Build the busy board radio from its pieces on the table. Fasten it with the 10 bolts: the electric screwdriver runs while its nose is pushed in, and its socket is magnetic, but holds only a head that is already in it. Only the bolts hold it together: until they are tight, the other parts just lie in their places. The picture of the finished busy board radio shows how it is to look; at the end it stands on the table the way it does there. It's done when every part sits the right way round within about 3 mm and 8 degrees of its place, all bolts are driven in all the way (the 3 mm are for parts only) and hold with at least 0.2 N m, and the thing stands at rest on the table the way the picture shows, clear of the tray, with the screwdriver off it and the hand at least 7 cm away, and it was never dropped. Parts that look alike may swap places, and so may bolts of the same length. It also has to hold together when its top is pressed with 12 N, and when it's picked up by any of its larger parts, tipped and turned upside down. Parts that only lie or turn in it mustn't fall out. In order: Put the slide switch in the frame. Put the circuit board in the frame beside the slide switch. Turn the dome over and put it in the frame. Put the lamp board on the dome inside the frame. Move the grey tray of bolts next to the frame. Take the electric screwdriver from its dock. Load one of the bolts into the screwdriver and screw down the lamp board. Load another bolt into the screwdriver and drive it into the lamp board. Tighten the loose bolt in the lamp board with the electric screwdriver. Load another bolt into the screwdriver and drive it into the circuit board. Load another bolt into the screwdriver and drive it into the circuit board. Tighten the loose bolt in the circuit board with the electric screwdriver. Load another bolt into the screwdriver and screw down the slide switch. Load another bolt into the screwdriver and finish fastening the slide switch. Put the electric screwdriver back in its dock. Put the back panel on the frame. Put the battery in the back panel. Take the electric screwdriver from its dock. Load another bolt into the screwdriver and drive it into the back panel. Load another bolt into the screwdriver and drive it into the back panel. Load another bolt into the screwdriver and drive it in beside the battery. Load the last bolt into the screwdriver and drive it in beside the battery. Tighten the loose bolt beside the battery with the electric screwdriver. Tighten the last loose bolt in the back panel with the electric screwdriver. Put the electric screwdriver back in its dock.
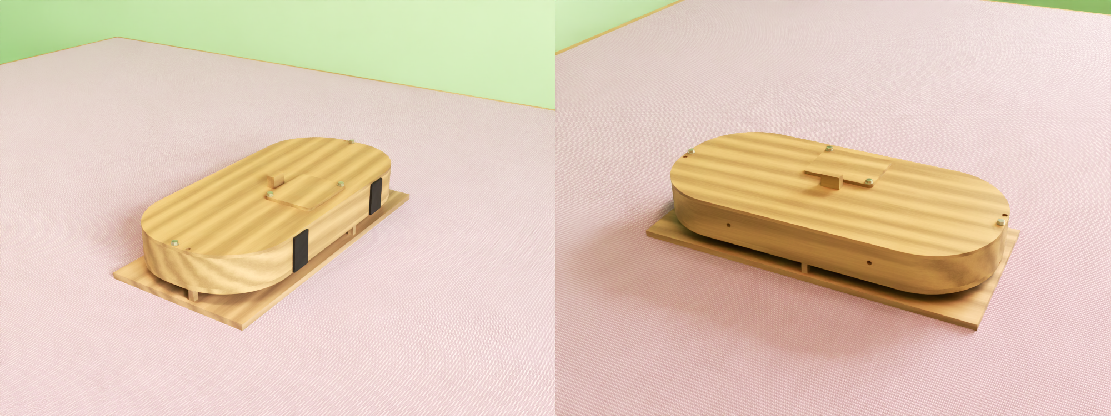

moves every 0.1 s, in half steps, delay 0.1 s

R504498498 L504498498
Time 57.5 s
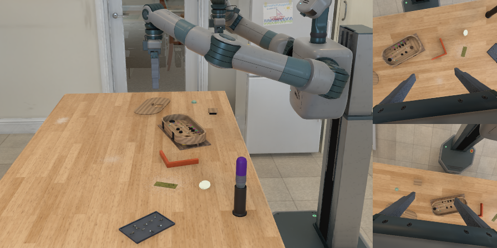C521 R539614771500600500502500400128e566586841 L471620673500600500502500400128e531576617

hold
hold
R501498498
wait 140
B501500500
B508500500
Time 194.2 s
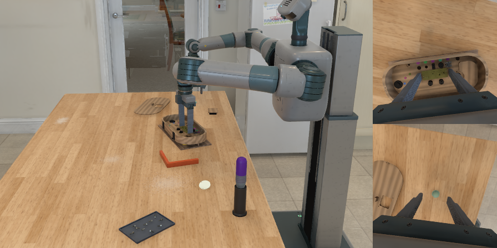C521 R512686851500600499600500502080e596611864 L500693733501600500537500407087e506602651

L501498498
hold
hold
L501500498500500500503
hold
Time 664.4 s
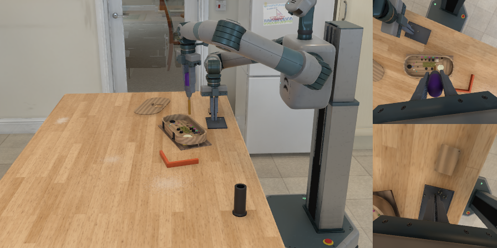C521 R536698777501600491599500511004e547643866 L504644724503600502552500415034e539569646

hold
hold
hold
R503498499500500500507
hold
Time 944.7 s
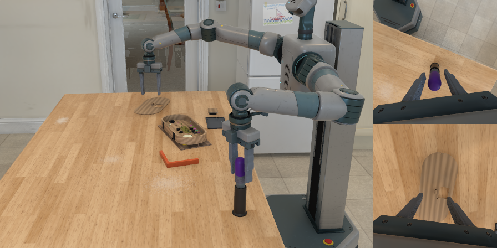C521 R453682836502600497597497476080e535598854 L542665564506600503552500414062e622611574

L501408505
L501404507
L499410518500502500500
L496420535500506500500
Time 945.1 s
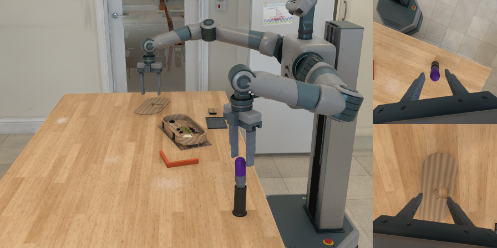C521 R453682836502600497597498476080e535598854 L542651564505600503552500414065e620609575

L494436559500512500503
L493454586499516502500
L491472608499520502496
L490488623499522502500
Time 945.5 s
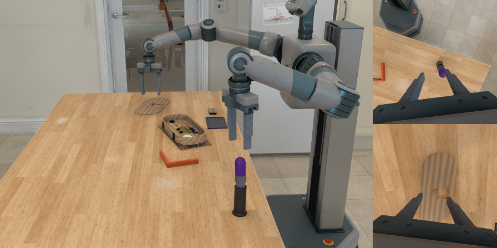C521 R453682836502600497597497476080e535598854 L541641574504600502546500411068e617606575

L488500629501524503500
L488510629501526503500e476484505
L489516628502526504500
L490522626501526503500
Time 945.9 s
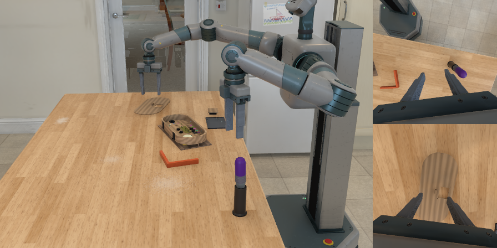C521 R453682836502600497597497476080e535598854 L539641594503600501533500406064e615605575

L490528626501524503500
L489534628501524503500
L489540628502524504503e452482512
L489546628502524504500
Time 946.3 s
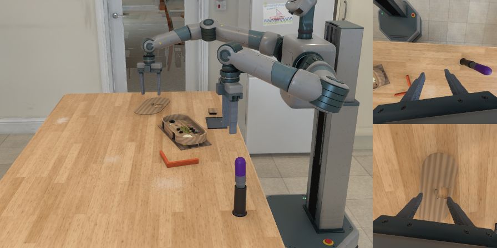C521 R453682836502600497597497476080e535597854 L537646614501600500520499402065e610603577

L491548621501522503500
L492548611501520503500
L494540591501518503500
L498530568502514501500
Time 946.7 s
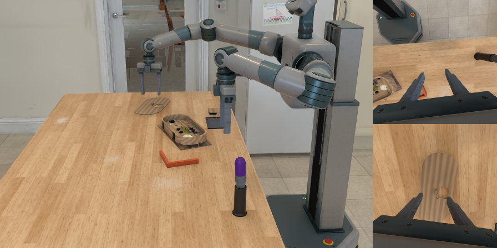C521 R453682836502600497597497476080e535597854 L535654633500600499508499400067e601600579

L500518544502508501506
L502510524502504501500
hold
L502500504502502501497
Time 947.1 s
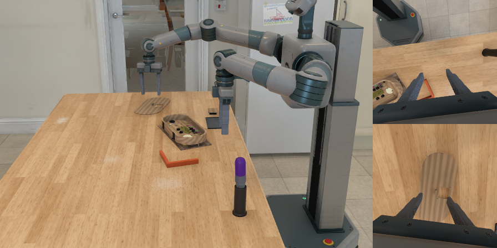C521 R453682836502600497597497476080e535597854 L535657640499600499503499400073e595599581

hold
L502498501
hold
hold
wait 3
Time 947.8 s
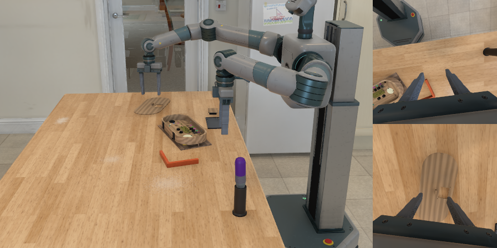C521 R453682836502600497597497476080e535597854 L535657641499600500502500400070e595599581

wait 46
R502498501500500500503
R503504502
R503510502500500500469
R505524503500502500500
R505534503500502500460
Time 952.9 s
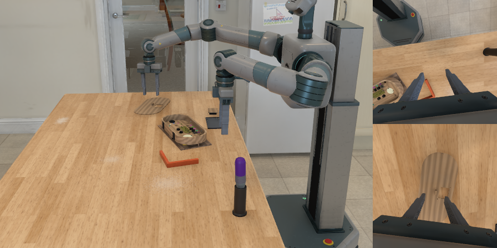C521 R454683836502600497597497476050e535598854 L535657641499600500502500400070e595599581

R505544503
R507550504502502501500
R507548504
R507540504
